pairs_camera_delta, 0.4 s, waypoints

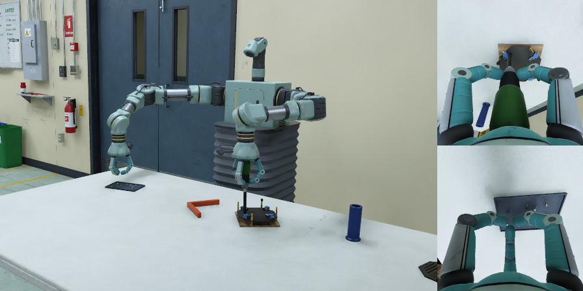R -447 130 1900, -2 98 18, 60 16 -78, 10, tips 0 -13 133, 12 7 133, -11 7 133. L 92 134 1468, 0 99 14, -57 -12 81, 23, tips 0 19 132, 18 -10 131, -17 -10 132. Base. Camera 538, 3 -98 -18

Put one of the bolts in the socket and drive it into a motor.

R: position x=+0 y=+0 z=+0 grip=-1 thumb thumb_x=+0 thumb_y=+0 thumb_z=+0 index index_x=+0 index_y=+0 index_z=+0 middle middle_x=-1 middle_y=+0 middle_z=+0 | L: position x=+0 y=+6 z=+2 rotation rx=+0.3 ry=+0.0 rz=-0.1 grip=-15 thumb thumb_x=+0 thumb_y=-15 thumb_z=-10 index index_x=-21 index_y=+13 index_z=-18 middle middle_x=+21 middle_y=+13 middle_z=-18 | base forward=+0 left=+0 turn_left=+0.0
